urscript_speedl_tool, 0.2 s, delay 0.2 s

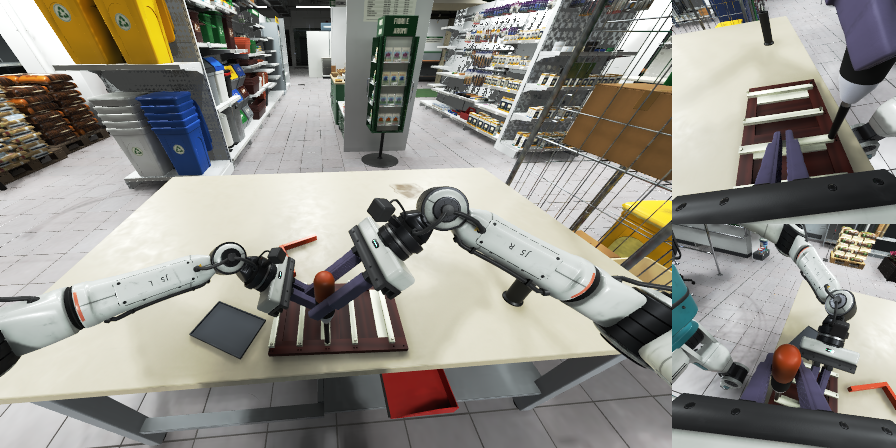R -36 353 231, -74 65 -18, -24 0 97, 36. L -23 501 316, 74 67 3, 4 0 -100, 8. Base. Head -4 38. Camera 539, 0 61 79, 100 0 0

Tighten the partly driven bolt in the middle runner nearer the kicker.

speedl(in_tool([0.000, 0.000, 0.000, 0.00, 0.00, 0.00]), a=5) # right
rq_move(204) # right
speedl(in_tool([0.000, 0.000, 0.000, 0.00, 0.00, 0.00]), a=5) # left
rq_move(237) # left
set_base([0.000, 0.000, 0.00])
set_head([0.00, 0.00])
